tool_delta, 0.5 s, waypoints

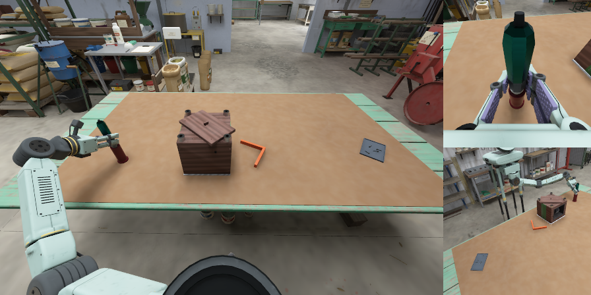R -466 449 539, 23 48 84, 97 -1 -26, 28. Base. Head 0 43. Camera 582, 0 68 73, 100 0 0

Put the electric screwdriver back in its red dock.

R493500504500500500472 B500500500
